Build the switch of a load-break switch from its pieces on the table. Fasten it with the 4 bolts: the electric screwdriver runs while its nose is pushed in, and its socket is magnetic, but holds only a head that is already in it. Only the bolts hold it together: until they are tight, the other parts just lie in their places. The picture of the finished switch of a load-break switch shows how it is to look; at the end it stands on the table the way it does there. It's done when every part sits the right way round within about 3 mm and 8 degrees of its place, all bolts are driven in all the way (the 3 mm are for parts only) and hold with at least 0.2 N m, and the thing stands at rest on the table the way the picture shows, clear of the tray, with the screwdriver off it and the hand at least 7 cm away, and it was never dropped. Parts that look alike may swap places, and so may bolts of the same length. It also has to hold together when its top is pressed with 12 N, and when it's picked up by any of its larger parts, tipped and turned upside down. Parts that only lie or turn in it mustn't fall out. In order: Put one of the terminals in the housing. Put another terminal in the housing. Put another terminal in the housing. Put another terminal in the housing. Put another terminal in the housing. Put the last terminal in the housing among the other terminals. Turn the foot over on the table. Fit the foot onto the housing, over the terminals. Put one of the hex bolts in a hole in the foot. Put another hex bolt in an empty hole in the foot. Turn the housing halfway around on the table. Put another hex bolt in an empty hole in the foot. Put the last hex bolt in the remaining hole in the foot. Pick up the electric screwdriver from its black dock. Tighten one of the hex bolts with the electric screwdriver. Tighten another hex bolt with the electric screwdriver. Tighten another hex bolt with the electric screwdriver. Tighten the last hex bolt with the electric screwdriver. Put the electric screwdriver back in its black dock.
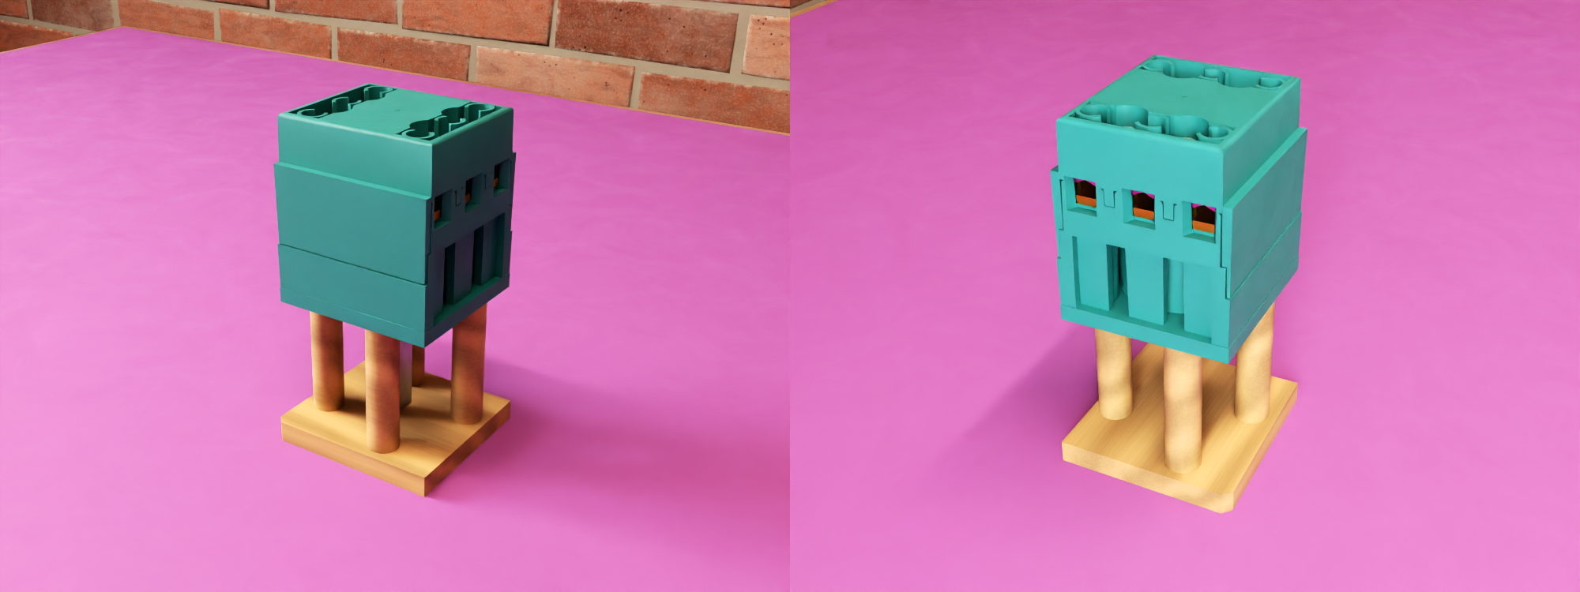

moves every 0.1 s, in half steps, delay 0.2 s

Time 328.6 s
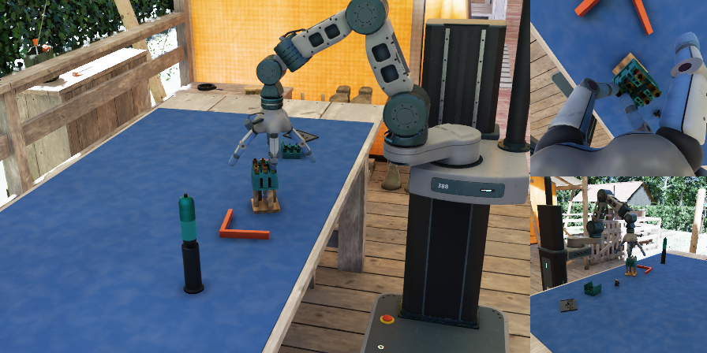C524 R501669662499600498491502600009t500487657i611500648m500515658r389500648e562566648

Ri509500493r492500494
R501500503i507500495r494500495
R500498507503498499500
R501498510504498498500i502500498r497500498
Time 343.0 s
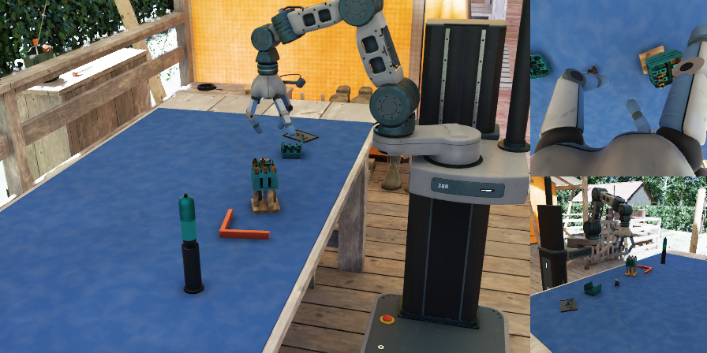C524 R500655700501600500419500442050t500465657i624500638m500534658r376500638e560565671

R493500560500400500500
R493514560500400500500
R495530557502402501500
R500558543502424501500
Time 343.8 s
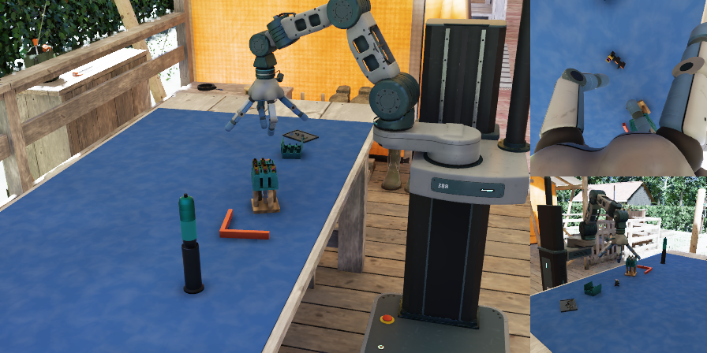C524 R498666722501600500532500405050t500465657i624500638m500534658r376500638e554571690

R501550498501502503500
R503528499
hold
hold
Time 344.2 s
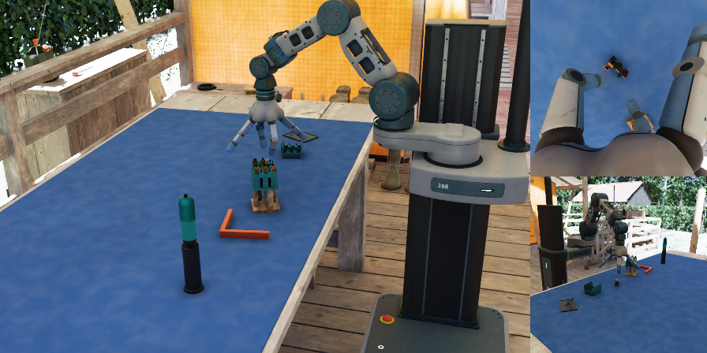C524 R497682722501600500535500406050t500465657i624500638m500534658r376500638e549575693

hold
hold
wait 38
R503502507499500504500t500510500m500488500
R509502523497502512500t500512500m500487500
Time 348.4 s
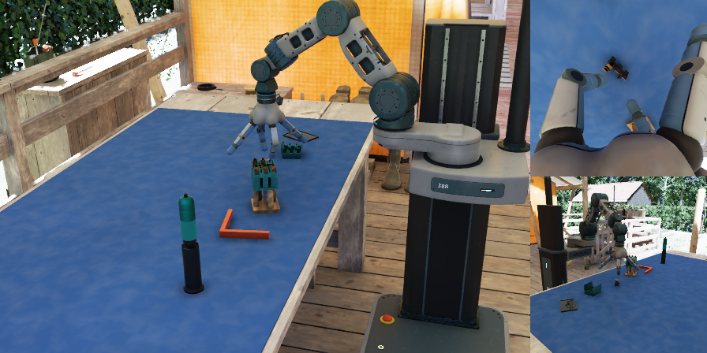C524 R498683722500600500534500406050t500465657i624500638m500534658r376500638e548576693

R515502539493504522500t500512500m500487500
R519502551490504529500t500503499m500494498
R515508546491504528500t500512495i498500502m500482491r502500502
R508520532494502520500t500520489i495500505m500469481r505500505
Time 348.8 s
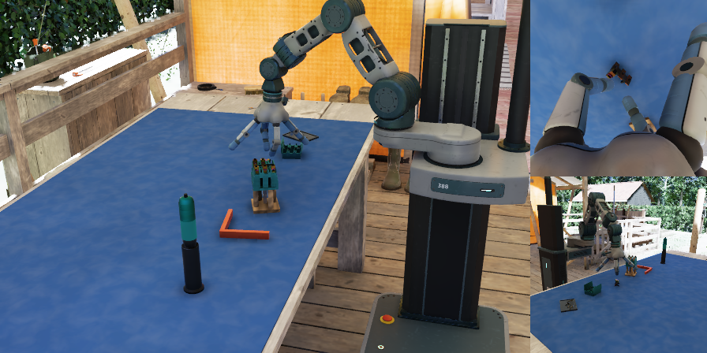C524 R499683728489599497533501406025t500477657i624500638m500522658r376500638e552574697

R498530513495502511500t500525486i493500506m500464475r507500506
R493530503t500516490i493500506m500477483r508500506
R494522501t500511494i493500506m500486490r507500506
Rt500508496i493500505m500489493r507500505
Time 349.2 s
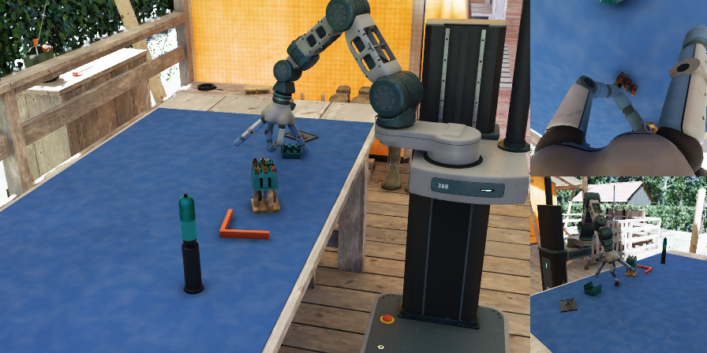C524 R500688733477597493531500405000t500490651i619500643m500503648r381500643e556575705

R498504499t500506497i494500504m500492495r507500505
Rt500505498i495500503m500494497r507500504
Rt500491506i509500493m500516509r491500493
R500498500i512500490r485500488
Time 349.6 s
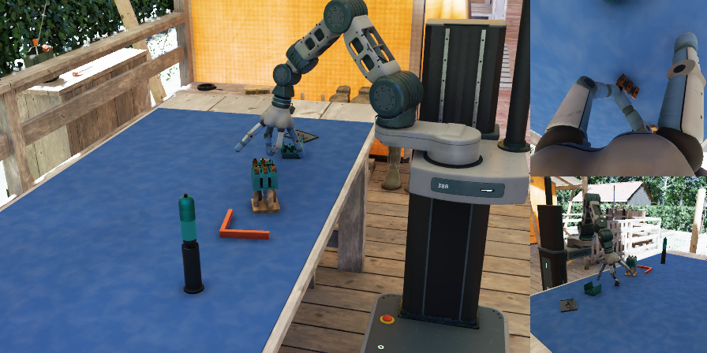C524 R499690733477597493531500405000t500490652i611500649m500503649r390500649e555577706

Ri512500490m500514507r486500489
Ri507500494
hold
hold
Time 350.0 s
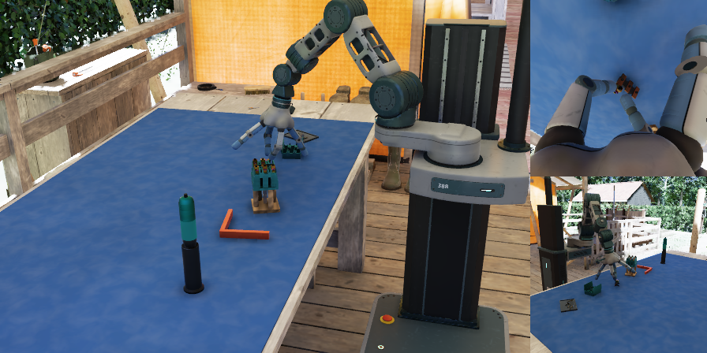C524 R499690733477597493531500405017t500481658i621500640m500518657r378500640e555577706

Rr499500499
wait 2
R500502500
R499506497
R498508496
R498510496
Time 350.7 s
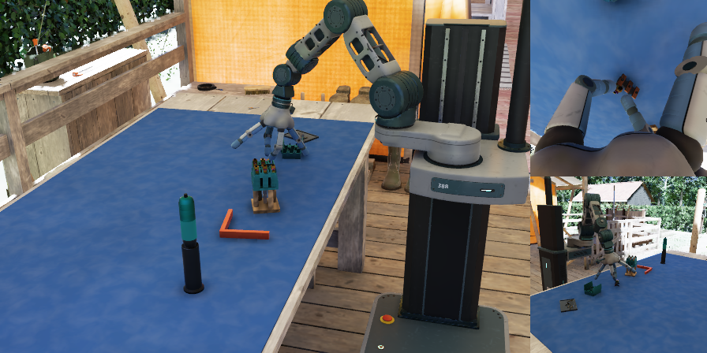C524 R499690733477597493531500405019t500481658i624500638m500519657r376500638e555577706

R498510499500498500500
R497510501
R497508501
hold
